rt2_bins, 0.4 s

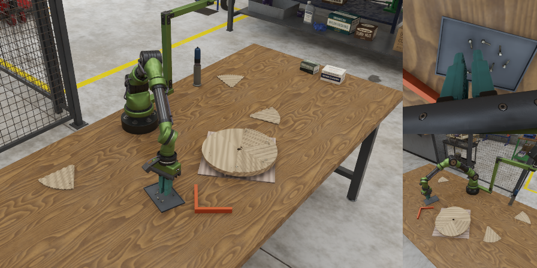R 442 -280 49, 2 -12 -99, -99 -12 -1, 12. Camera 1272 -1065 1079, -53 63 -57, 76 65 2

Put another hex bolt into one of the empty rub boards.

0 127 125 127 128 129 133 223
